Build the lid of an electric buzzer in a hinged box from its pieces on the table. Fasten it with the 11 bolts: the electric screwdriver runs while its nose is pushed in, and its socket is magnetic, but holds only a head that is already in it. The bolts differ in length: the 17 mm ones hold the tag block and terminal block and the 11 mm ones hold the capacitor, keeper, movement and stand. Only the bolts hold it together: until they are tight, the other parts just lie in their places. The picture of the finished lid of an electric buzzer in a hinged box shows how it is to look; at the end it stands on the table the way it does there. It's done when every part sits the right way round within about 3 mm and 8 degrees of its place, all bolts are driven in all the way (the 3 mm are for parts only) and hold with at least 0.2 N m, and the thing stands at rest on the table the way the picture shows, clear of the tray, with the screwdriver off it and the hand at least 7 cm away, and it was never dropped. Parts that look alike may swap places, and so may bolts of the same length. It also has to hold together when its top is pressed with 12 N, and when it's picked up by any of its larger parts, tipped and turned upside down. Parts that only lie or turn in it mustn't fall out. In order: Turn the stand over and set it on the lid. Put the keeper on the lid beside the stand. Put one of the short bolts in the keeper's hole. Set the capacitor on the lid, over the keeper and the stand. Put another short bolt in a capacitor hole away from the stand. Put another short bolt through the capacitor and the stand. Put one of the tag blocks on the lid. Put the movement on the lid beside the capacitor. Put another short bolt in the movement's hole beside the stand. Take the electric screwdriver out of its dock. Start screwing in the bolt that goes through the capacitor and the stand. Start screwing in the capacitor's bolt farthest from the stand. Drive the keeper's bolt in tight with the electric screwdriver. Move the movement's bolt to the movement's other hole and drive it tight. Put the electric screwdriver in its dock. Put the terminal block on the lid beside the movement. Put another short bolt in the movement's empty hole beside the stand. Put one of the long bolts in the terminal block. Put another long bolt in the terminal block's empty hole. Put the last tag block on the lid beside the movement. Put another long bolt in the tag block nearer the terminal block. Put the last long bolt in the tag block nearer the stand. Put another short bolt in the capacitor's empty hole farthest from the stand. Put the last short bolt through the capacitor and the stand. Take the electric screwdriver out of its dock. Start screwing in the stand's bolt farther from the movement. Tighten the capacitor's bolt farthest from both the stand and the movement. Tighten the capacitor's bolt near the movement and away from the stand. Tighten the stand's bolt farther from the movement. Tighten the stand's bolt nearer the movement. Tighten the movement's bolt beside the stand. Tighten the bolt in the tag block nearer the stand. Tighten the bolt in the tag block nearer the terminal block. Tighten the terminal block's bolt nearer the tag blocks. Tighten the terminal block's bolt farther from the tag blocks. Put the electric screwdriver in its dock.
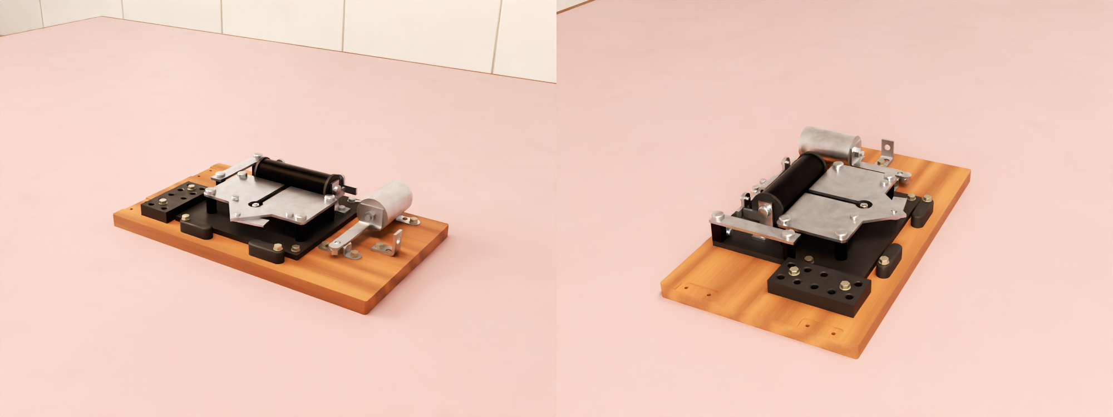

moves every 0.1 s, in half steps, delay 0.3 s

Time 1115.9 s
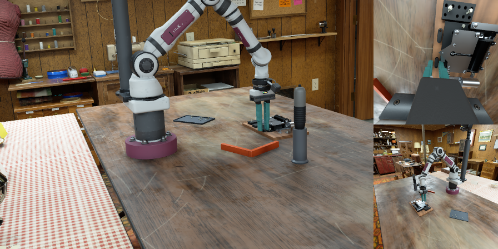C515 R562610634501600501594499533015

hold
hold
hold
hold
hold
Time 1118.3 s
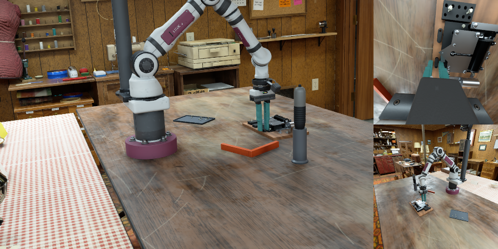C515 R562610634501600501594499533015

hold
R500498500
R502494499
R502490499
R500486500
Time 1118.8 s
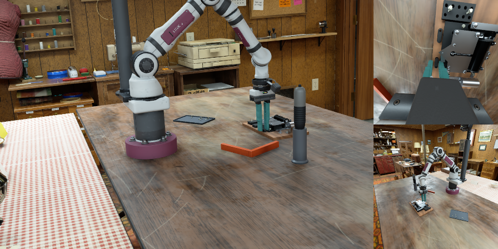C515 R562610634501600501594499533015

R494476502
R492466506
R488462514
R481462524501500502507
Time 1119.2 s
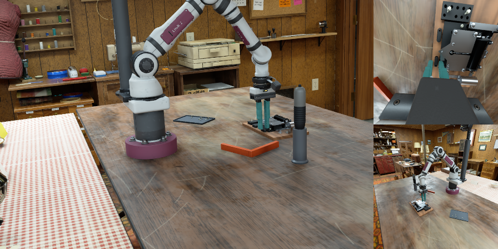C515 R562608634501600501594498533015

R470462537
R461464551
R451470566498502501500
R447476576
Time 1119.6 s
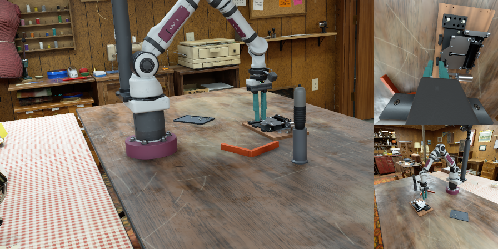C515 R559600637501600501594498533017

R442484577501502502500
R441490575
R442494577501502502500
R442500580
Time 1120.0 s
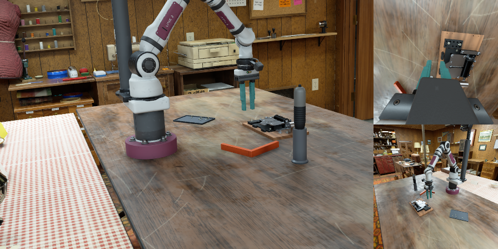C515 R549593650502600500595498532022

R443508581502502503500
R443512581
R445514580503502500500
R444518579
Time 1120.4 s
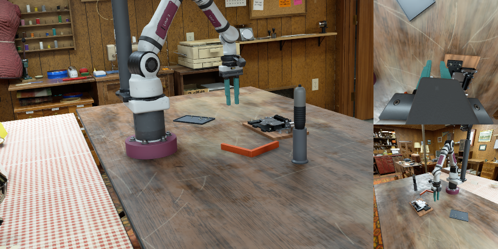C515 R537591667502600500595498531022

R444524576501502502500
R443530574
R446534572
R453536567504502502500
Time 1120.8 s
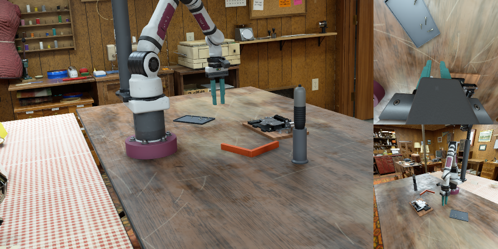C515 R525594684502600500596498530022

R465538550
R475536533
R484530519
R492522509
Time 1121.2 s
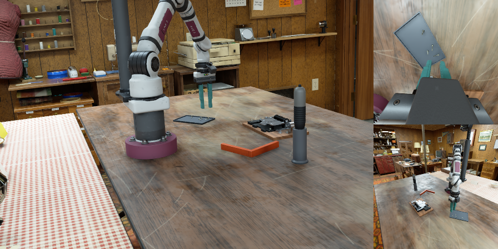C515 R513601699501600500596499528022

R497512502
hold
hold
hold
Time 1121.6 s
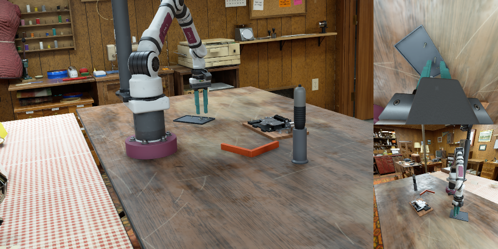C515 R510608704501600501596499528022

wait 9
R500500500500500500488
R500502500
R500506500
R500510500
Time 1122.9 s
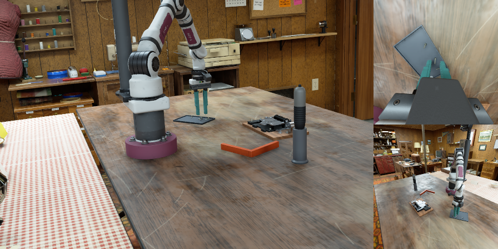C515 R509608704501600501596499528022

R498514501
R497516500
R497516500
R498512501
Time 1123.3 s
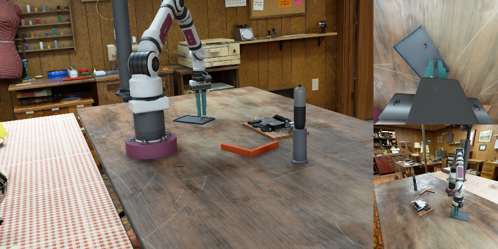C515 R509610704501600501596499528010

hold
R500502500
R499500498500500500497
hold
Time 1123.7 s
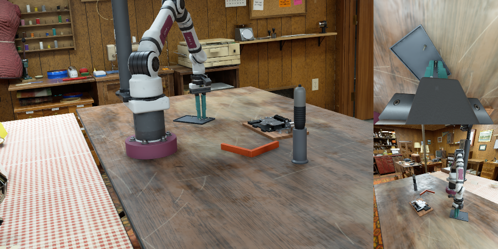C515 R509613704501600501596499528010

R500500500
hold
hold
R500500500500500500497
hold
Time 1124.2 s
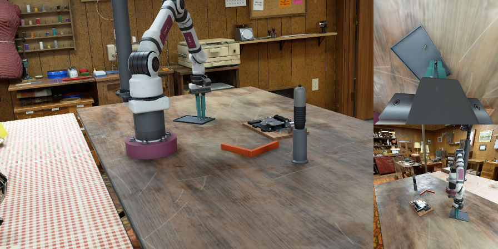C515 R509613704501600501596499528007

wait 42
R500498500
R500494500
R492486496
R481478487500498500500
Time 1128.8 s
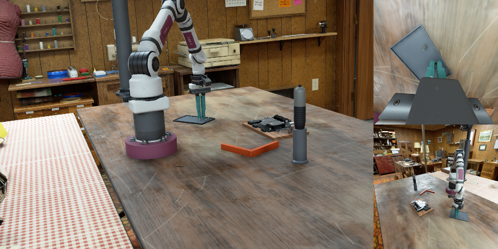C515 R509613704501600501596499528006

R465482476500496500500
R449498468500496500500
R455510473498496501500
R478516484
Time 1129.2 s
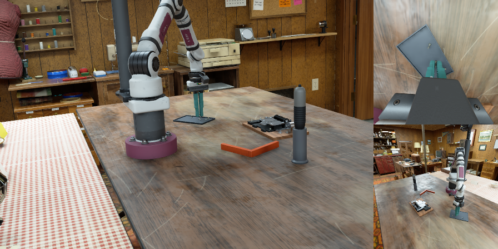C515 R506609702501600501596499529006

R494516495
R500512500
R500506500
R500502500500500500505
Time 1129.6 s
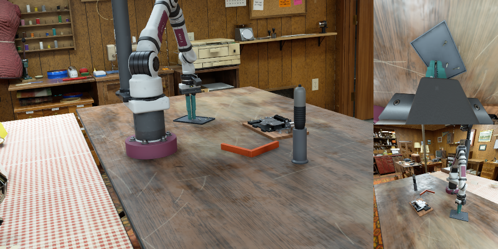C515 R499611697501600501595499531006

R500500500500500500504
hold
hold
hold
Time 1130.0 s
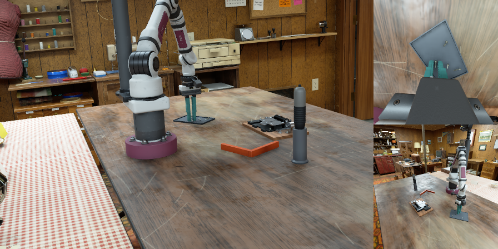C515 R499613697500600501595499531011

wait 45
R500498500
R500494500
R500490500499500498500
R499486498493500498500
R499486498484500495500
R500488500474500492500
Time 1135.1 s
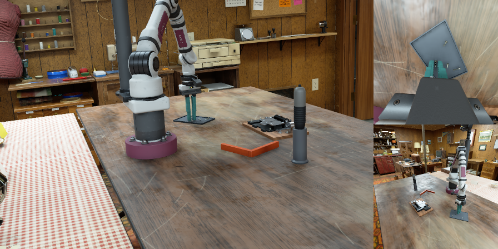C515 R499612697500600501595499531010

R498492501467500489512
R498494501465500489500
R500494500463500487500
R500494500466500488500
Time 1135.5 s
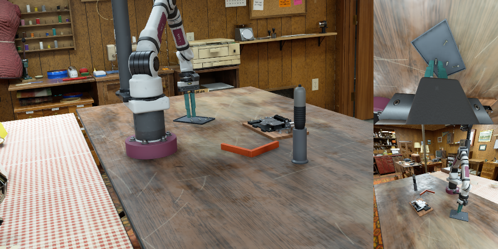C515 R499609697505599486595499531010

R498496501466500488500
R499498498467498489500
R500498497468498491500
R502498499470500490500
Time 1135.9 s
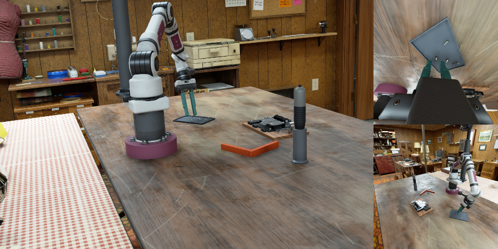C515 R498607698514591461595499531022

R501498502473500490500
R501500502480500493500
R502502499486500495500
R502502499490500497500
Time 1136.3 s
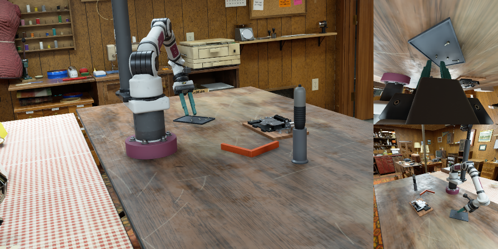C515 R498606698521578441595499532022

R500500500
hold
hold
hold
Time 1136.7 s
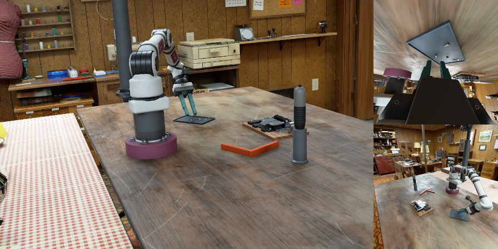C515 R499606698523571434595499532022

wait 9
R500502500499500498488
R500506500499498498500
R500510500
R500516500500496500500
R500518500500494500500
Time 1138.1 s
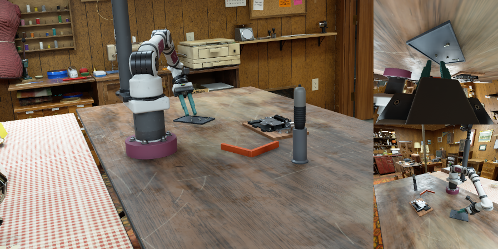C515 R498606698523571434595499532022

R500516500
R498512501
R500508500
R500506500
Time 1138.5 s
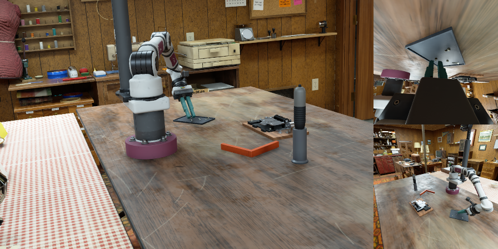C515 R498610698525571434594499535010

hold
R501502502500500500497
hold
hold
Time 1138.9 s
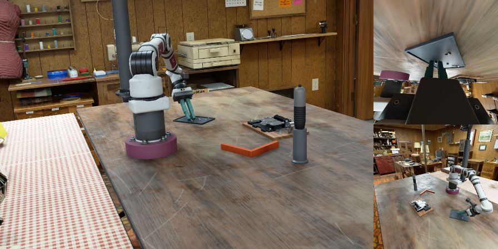C515 R498611698526571434594499535010

hold
hold
R500502500501500502497
hold
hold
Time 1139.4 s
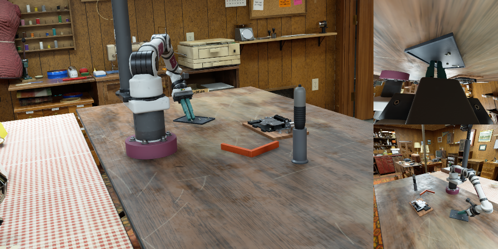C515 R498611698526571434594499535007

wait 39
R500500500
R500496500
R504486499502502499500
R509474496505506496500
R516470488511512492500
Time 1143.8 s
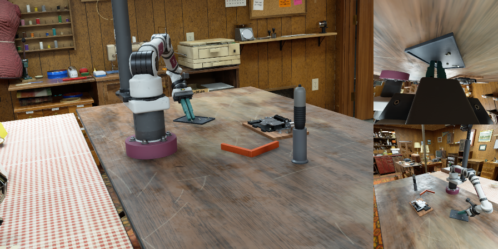C515 R498611698525571434594499535006

R523474481516518488500
R527480475518524484500
R527484475518526484500
R528486477521526485500
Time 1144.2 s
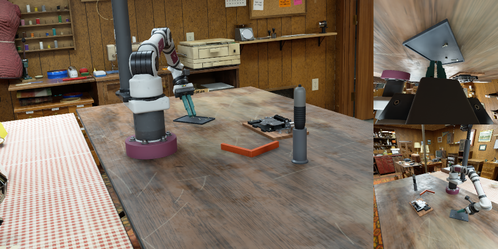C515 R500607697524573436595495530006

R531488475521526485500
R531492475520526483500
R531492475518524484500
R531492475519524486500
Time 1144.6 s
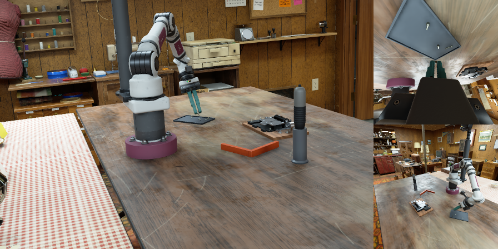C515 R505604693522579442598482514006

R531492475521524485500
R529494476520524483500
R529496476520526483500
R528496477519526486500
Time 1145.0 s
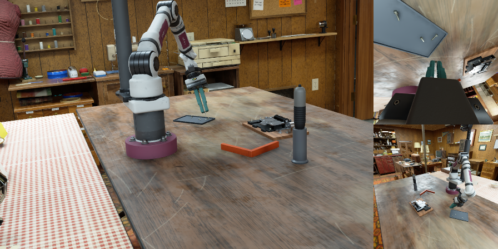C515 R513602686521585452595470489006

R528496477519524486500
R528494477520524483500
R526494478520524483500
R526496478518524484500
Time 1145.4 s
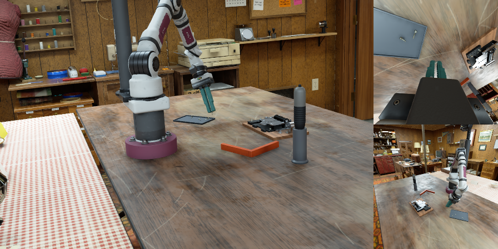C515 R519601681523589462586463466006

R529496479518526484500
R529496479521526485500
R531500477521524485500
R529500479520524483500
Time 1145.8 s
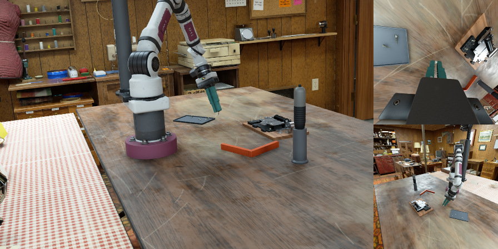C515 R524600677527591470575460447006

R529500479520526483500
R529500479518524484500
R526498478518524484500
R525498479518522487500
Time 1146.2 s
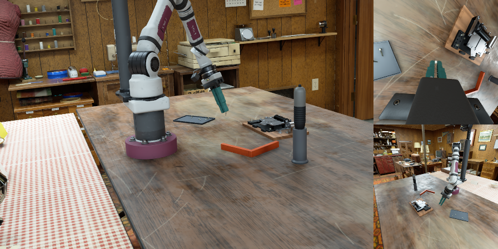C515 R532600672534592479556462426006

R523502481516520488500
R523502481515520487500
R523502481515520487500
R521502482516518488500
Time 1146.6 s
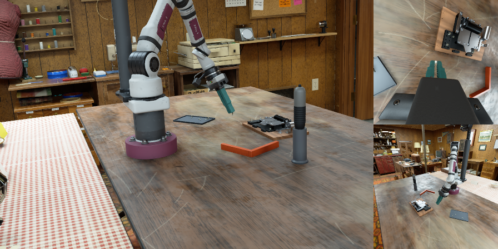C515 R538600667541590486538469413006

R521500485515518489500
R521500485515518489500
R521504485513518488500
R521504485513518488500
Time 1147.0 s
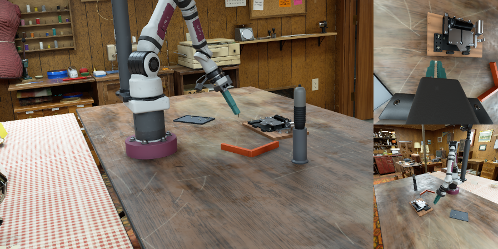C515 R543601663547588490523477405006

R521506482515518489500
R521506482515518489500
R521506482513518488500
R520508483512516489500
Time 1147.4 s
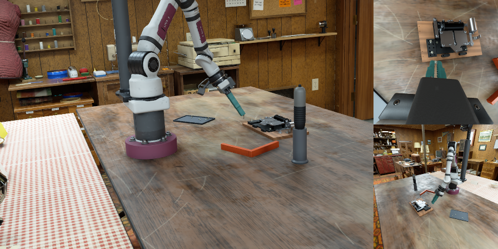C515 R547601660552585492510485402006

R518508484511514492500
R513508488508510494500
R508510494505506496500
R503508498
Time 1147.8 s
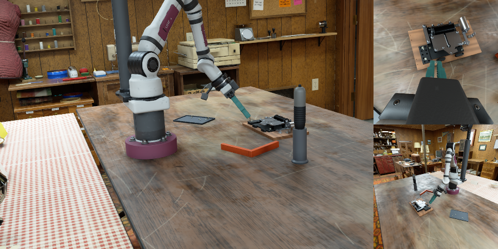C515 R552603656559581494495496400006

R502504499500500497500
hold
R499500498500500500500
hold
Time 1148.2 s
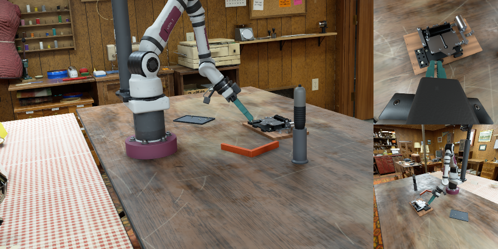C515 R554605654560579494490501401006

hold
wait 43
R503502500
R503504500
R502504499
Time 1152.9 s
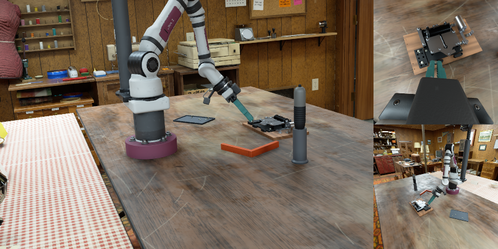C515 R554605654561579494490501401006

R502504499
hold
hold
hold
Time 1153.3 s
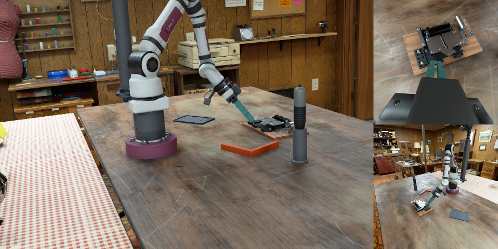C515 R555605654561579494490501401006

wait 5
R500502500
R500506500
R500508500
R499508498
R499506498
R500506500
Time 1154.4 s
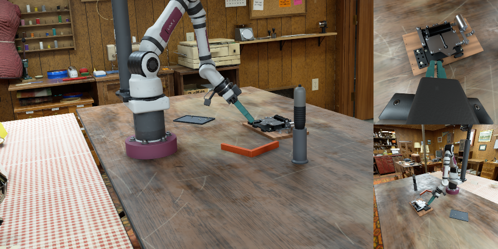C515 R555606654561579494490501401006

hold
hold
hold
hold
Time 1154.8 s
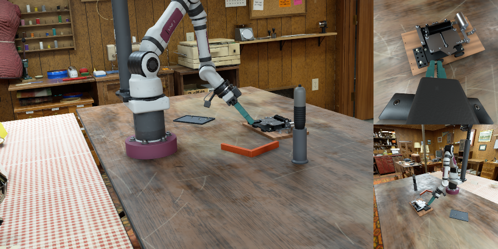C515 R555608654561579494490501401006

hold
hold
hold
R500500500500500500506
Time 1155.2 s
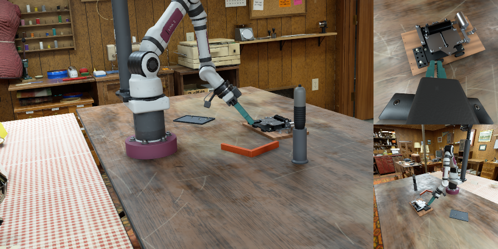C515 R555608654561579494490501401006

hold
hold
hold
hold
hold
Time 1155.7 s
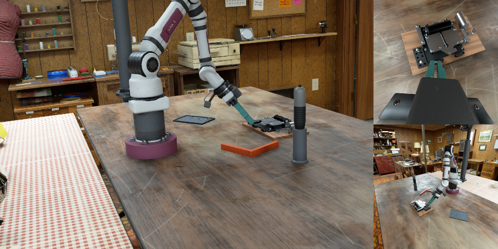C515 R555608654561579494490501401009

hold
hold
hold
hold
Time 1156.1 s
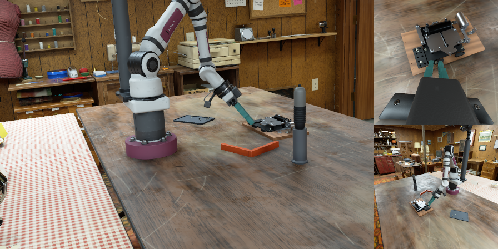C515 R555608654561579494490501401012

hold
hold
hold
hold
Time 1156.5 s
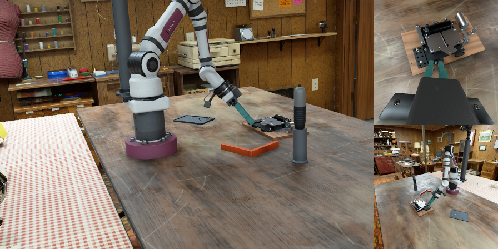C515 R555608654561579494490501401012

hold
hold
hold
hold
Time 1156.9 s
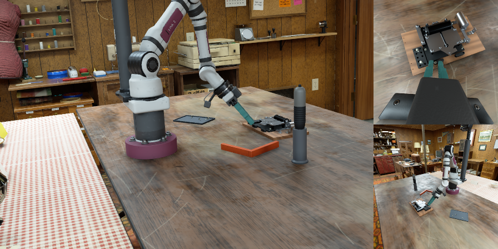C515 R555608654561579494490501401012

hold
hold
hold
hold
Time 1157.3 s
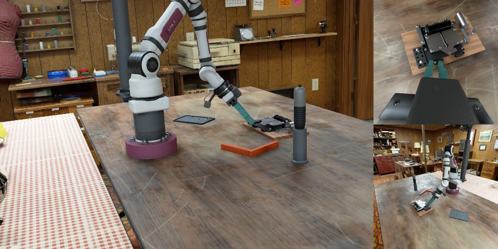C515 R555608654561579494490501401012

hold
hold
hold
hold
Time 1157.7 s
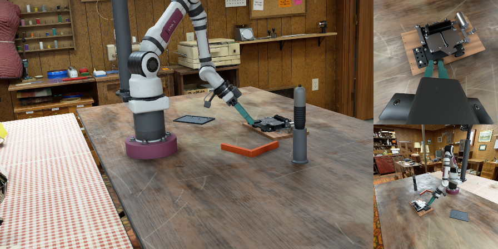C515 R555608654561579494490501401012

hold
hold
hold
hold
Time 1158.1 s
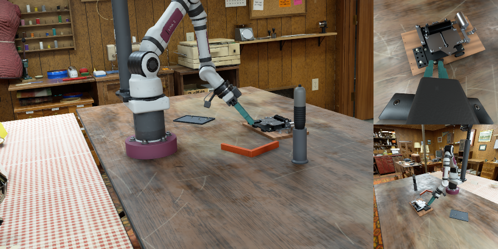C515 R555608654561579494490501401012

hold
hold
hold
hold
